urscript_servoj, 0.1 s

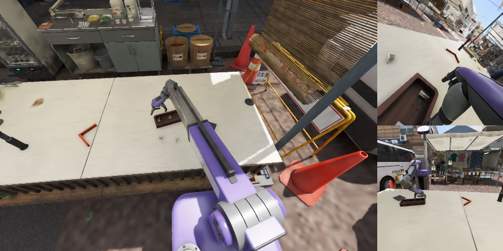R joints -15 79 325 41 -84 -99, 759 323 836, -3 7 -100, -31 95 7, 61, tips 15 -7 122, 15 101 119, 7 36 87, -8 31 78, -18 32 70. Torso joints 683. Base. Head -5 54. Camera 30 166 1653, 58 -5 -81, -9 -100 0
servoj([-0.2680, 1.3781, 0.325, 0.7134, -1.4593, -1.7318])
rq_move(88)
set_thumb([0.015, -0.007, 0.122])
set_index([0.015, 0.101, 0.119])
set_middle([0.007, 0.036, 0.087])
set_ring([-0.008, 0.031, 0.078])
set_little([-0.018, 0.032, 0.070])
set_torso([0.683])
set_base([0.000, 0.000, 0.0000])
set_head([-0.0877, 0.9425])

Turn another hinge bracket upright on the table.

servoj([-0.2752, 1.3806, 0.299, 0.7139, -1.4716, -1.5382])
rq_move(124)
set_thumb([0.015, 0.004, 0.122])
set_index([0.015, 0.092, 0.122])
set_middle([0.006, 0.037, 0.087])
